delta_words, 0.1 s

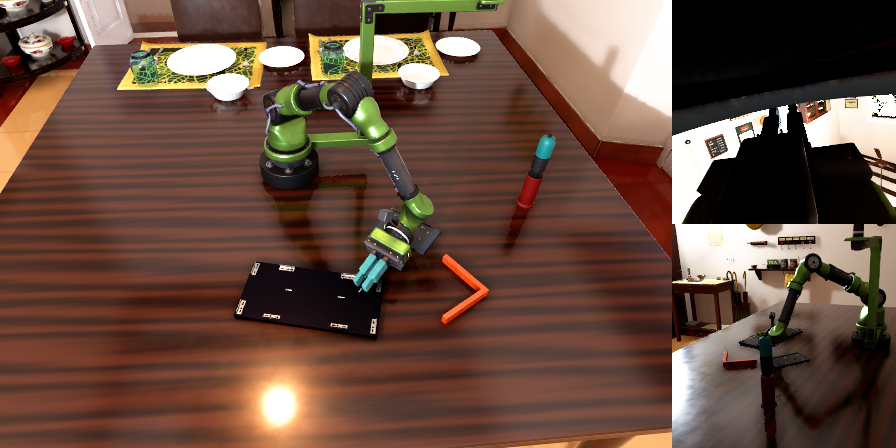R 58 830 660, -60 34 -72, 77 0 -64, 13. Camera 865, 0 70 71, 100 0 0

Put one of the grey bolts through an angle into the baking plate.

R down 3 tipaway 0
